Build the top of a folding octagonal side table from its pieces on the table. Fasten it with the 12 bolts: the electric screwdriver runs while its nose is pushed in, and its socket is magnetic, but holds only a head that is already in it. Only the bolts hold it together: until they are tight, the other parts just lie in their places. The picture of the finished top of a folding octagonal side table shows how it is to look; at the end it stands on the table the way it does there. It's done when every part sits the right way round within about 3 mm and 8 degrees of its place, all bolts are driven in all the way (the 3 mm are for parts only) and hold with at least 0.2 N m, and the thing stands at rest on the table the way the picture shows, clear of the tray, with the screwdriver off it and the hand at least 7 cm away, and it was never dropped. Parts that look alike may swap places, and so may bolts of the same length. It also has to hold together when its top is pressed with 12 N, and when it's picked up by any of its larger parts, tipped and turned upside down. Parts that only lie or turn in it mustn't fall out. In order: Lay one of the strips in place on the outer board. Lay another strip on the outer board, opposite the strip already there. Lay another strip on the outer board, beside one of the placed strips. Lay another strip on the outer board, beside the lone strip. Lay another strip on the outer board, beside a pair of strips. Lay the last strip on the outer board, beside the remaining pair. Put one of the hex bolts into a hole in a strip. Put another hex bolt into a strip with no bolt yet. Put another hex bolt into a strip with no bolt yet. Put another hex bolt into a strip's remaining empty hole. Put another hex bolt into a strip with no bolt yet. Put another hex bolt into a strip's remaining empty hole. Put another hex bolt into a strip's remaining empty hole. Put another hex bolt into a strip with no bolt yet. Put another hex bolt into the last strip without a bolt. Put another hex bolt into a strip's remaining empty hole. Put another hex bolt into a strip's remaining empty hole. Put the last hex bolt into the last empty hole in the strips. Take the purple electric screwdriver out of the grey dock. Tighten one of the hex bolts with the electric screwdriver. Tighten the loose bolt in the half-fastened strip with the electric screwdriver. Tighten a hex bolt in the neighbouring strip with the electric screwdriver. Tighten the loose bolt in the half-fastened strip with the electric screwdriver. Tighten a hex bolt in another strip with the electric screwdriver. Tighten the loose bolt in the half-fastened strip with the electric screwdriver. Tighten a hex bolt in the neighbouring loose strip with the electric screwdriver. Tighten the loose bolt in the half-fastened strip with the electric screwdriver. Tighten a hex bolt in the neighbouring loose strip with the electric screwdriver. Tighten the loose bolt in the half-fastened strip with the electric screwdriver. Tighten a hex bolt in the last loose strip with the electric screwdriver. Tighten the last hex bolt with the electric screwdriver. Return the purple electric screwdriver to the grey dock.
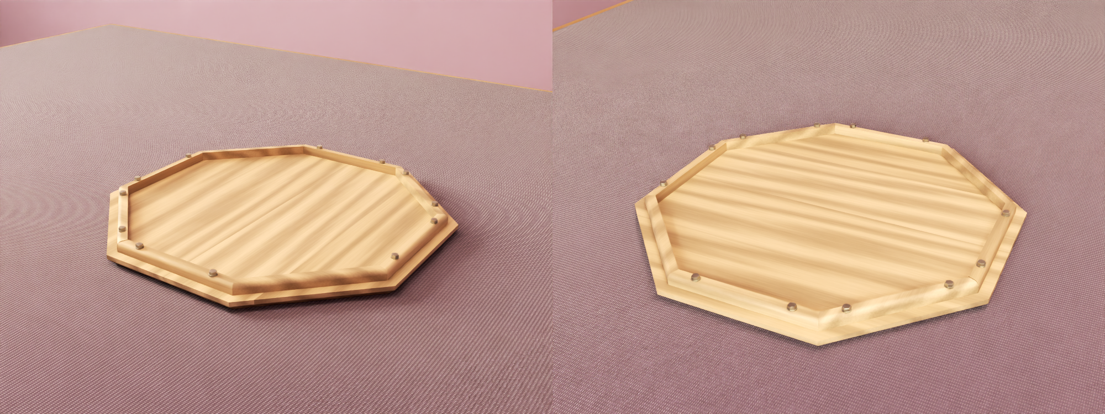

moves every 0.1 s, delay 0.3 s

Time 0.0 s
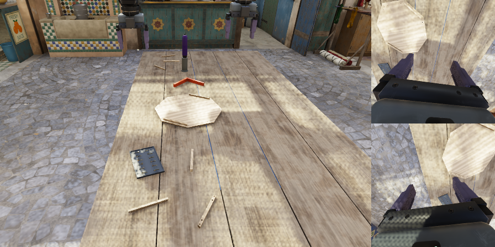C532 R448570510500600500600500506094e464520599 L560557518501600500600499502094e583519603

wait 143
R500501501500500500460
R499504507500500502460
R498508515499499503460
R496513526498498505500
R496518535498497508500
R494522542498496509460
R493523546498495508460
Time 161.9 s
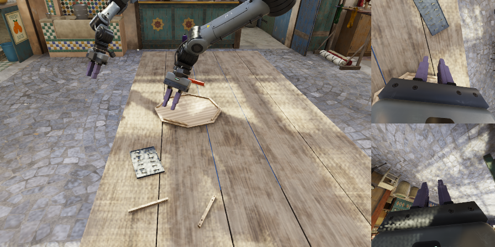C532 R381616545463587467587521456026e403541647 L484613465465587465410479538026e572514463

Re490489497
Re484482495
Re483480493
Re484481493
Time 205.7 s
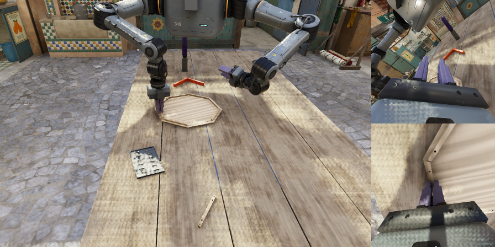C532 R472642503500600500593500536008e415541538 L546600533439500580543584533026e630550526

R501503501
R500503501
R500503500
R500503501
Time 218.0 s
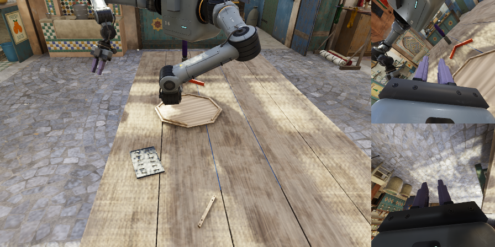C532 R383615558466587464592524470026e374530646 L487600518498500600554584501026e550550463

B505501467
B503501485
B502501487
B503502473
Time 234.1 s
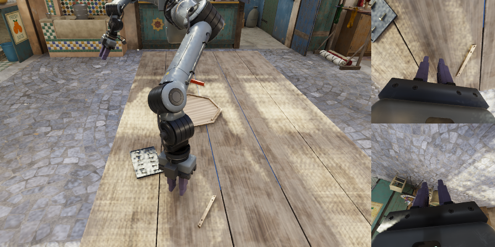C532 R373615622451587488561524424026e414530700 L499636378500600499588499453024e515530443

L541505502
L536506502
L529507501500501501500
L517510500
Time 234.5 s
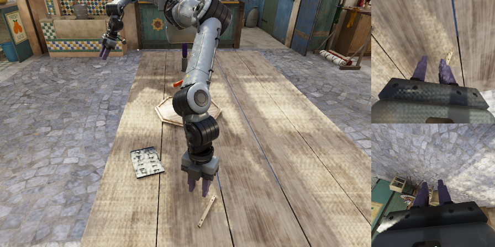C532 R373615622452587488561524424026e414530700 L516637379500600499588499452032e521527445

L506511500500500500500
L500510500
L500506500
L500502500
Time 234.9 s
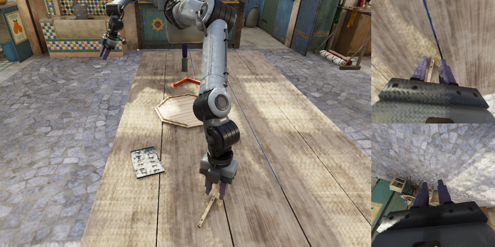C532 R373615622452587488561524424026e414530700 L527641379499600499587500451032e524528446

hold
hold
L500501500500500500468
hold
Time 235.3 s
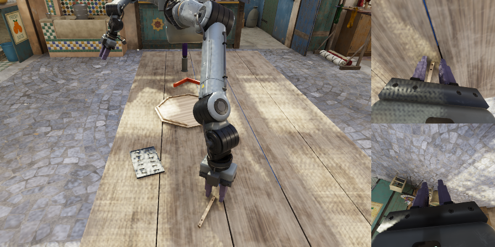C532 R373615622452587488561524424026e414530700 L526643379500600499587500451032e523530445

hold
hold
hold
hold
hold
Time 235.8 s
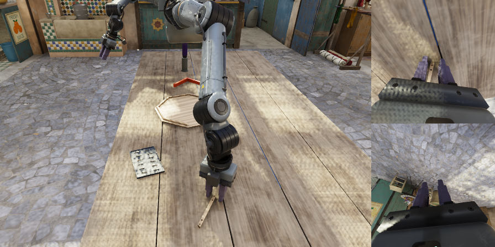C532 R373615622452587488561524424026e414530700 L527644380500600499587500451021e523530445

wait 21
L500499500
L500496500
L500491500
L500483500
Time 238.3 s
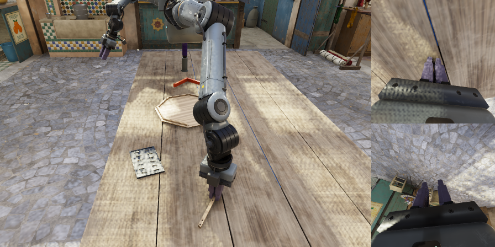C532 R373615622452587488561524424026e414530700 L526643379500600499587500451008e523530445

L500477500
L499480500
L499486499
L499492500
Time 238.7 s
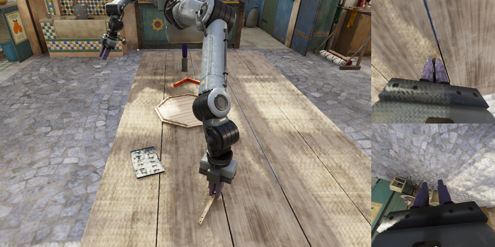C532 R373615622452587488561524424026e414530700 L526639380500600499587500451008e524527446

L500496500
hold
hold
hold
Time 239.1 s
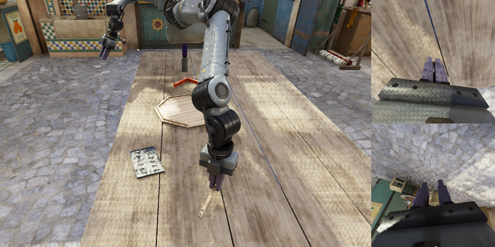C532 R373615622451587488561524424026e414530700 L526632379500600499587500451008e526523447

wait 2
B500500501
B499500510
B499500527
B498500544
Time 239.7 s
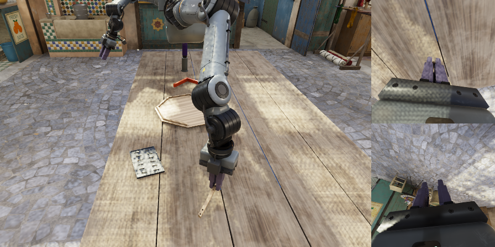C532 R373615622452587488561524424026e414530700 L526632379500600499587500451008e526523447

B497501555
B497501559
B497500555
B498500544
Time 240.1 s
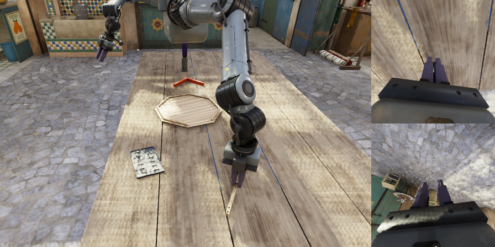C532 R371615609453587484568524430026e406530693 L547632383500600499592500460008e537523449

B499500527
B500500512
B499500513
B499501528
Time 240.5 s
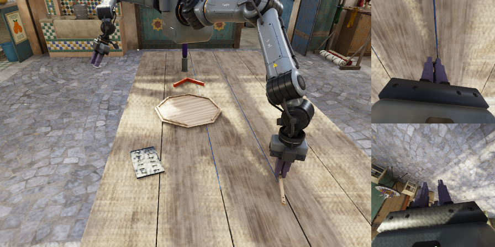C532 R371615589456587477578524442026e391530676 L580632393500600499597500475008e561523458

B498501545
B497501556
B497501559
B498501554
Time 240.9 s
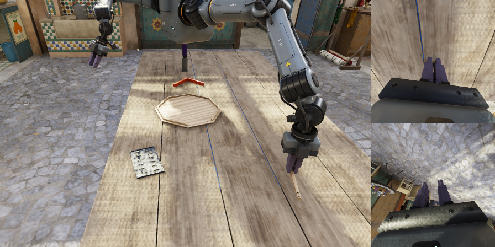C532 R371615581458587474582524447026e386530670 L593632399500600499598500481008e569523461

B498501542
B499501525
B500500511
B499500514
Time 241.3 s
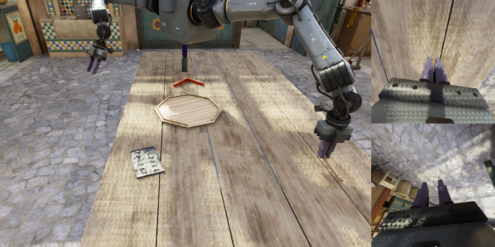C532 R376615558463587467589524462026e375530649 L625632417500600499600500498008e591523475

B498501531
B498502548
B498502556
B498502557
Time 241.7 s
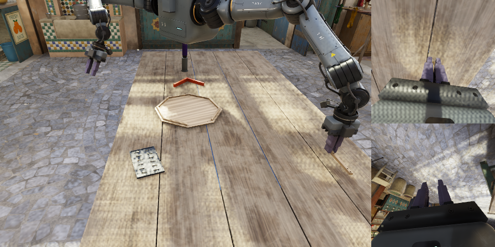C532 R377615551465587465591524467026e372530641 L634632425500600499600500504008e598523481

B498501551
B498501538
B499501520
B500500510
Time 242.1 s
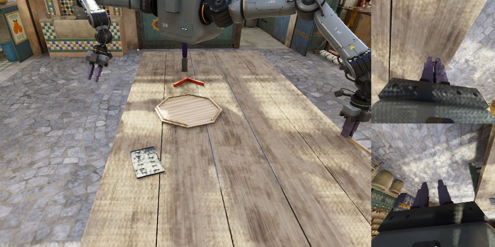C532 R388615530471587459596524483026e367530619 L663632450500600499598500521008e616523498

B500500518
B499502536
B498503551
B498502558
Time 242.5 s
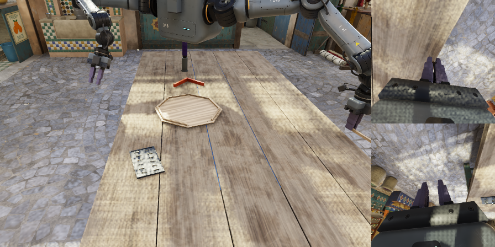C532 R392615523474587457597524489026e365530608 L671632460500600499596500527008e623523507

B498502557
B499502549
B499501534
B499500516
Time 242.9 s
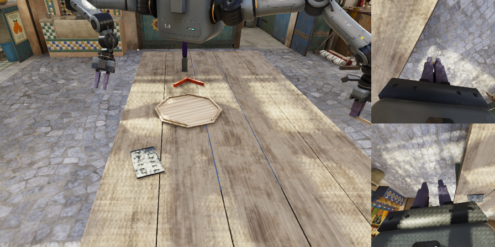C532 R405615506481587454597523505026e365530588 L692632489501600499591500542008e634523525

B500501511
B500501522
B499502540
B499503553
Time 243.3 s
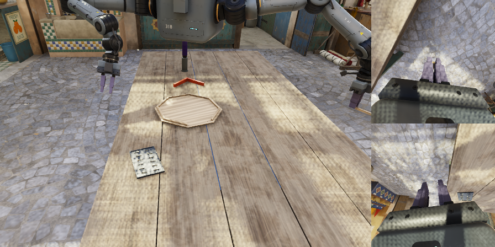C532 R414615498485587452596524513026e367530573 L700632506500600499587500550008e641523540

B499503559
B499502556
B499502545
B499501529
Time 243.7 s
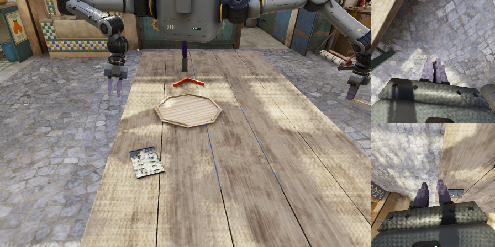C532 R427615486492587451594524526026e370530558 L710632532501600499579500561008e647523555

B500501513
B500501513
B500501527
B500502545
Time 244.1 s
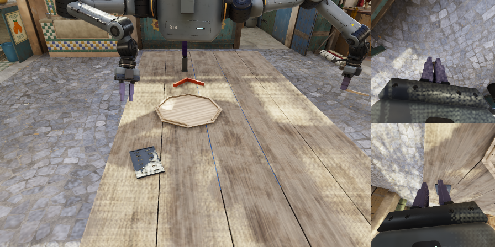C532 R441615478498587450590524537026e377530539 L716632557501600499571500570008e651523575

B499503556
B499503559
B500503554
B500502543
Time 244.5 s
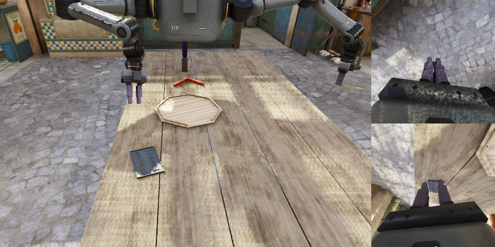C532 R453615471503587450586524546026e382530528 L719632578501600500564500577008e652523586

B500501526
hold
hold
hold
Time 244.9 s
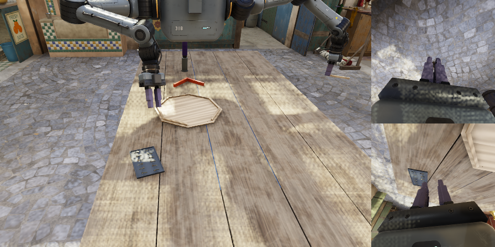C532 R473615464510587451578524558026e395530508 L720632610501600499551500586008e652523610

hold
hold
hold
hold
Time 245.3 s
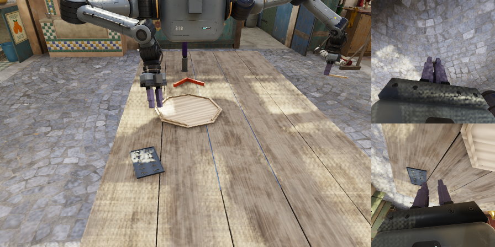C532 R473615464510587451577524559026e396530507 L719632611501600500551500586008e652523612

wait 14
R502499500500498500510 L498499496499501501500
R505498501501496500500 L494498488498501502500
R509497501502492501500 L489496477495503503500
R514495500502487501500 L483495465492505505500
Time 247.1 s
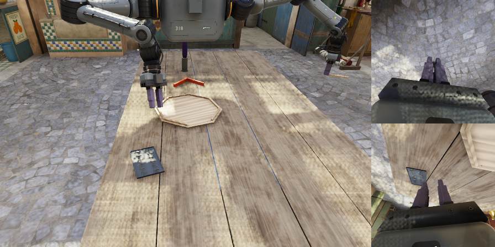C532 R473615464510587451577524559026e396530507 L719632611501600500551500586008e652523612

R517494500502484501500 L477494458491505506500
R518493500503482501500 L474493454490506506500
R519493500502481500500 L473492453489507507500
R520494500501481499500 L472491453489507508500
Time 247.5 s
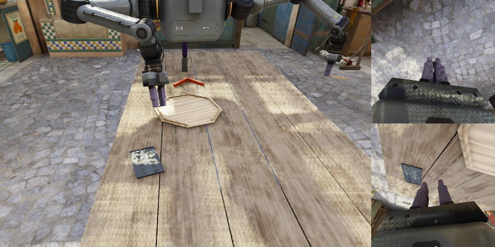C532 R478614465516588455569523569034e396529507 L715631601496600492555509583008e651521613

R520494500500482499500e502497499 L472490454489506507500
R520493500499482498500 L471490454489506507500
R519492501499482498500 L468490456489507507500
R519492500499482498500 L466490457489507507500
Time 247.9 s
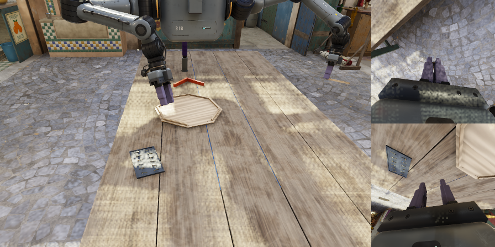C532 R486611465527589464547521586036e397529506 L703628580484596478561527575008e650519615

R520492500498481497500 L465491458490506507500
R519492500497482497500 L464491459490506507500
R518492500496482497500e502498498 L463491461489506507500
R518492500495482496500 L461491463489506507500
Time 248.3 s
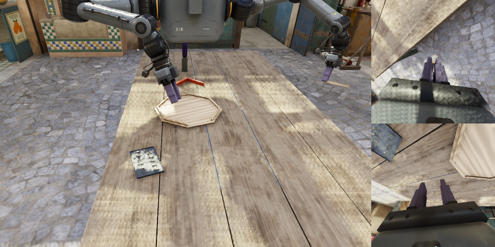C532 R495608465538588471521522595036e399528505 L689624560472589465564545562008e649521617

R517493500495483496500 L460490463489507507500
R517494501495483496500 L459490464489507507500
R518492500494483495500 L459489465489506507500
R518492500493483495500 L459490466490506507500
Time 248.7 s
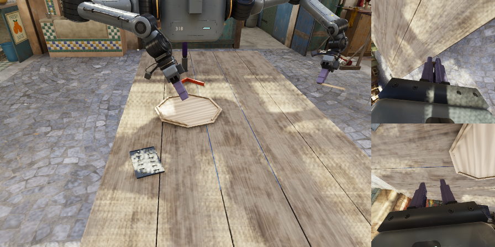C532 R504604465549584479495527596036e400528504 L672620542459579454564560548008e650523618

R517492500493484495500e504499497 L458490468490507507500
R516492500493484494500 L457489468489507507500
R515492500492484494500 L456488470489506507500
R515493500491485494500 L455488472489506507500
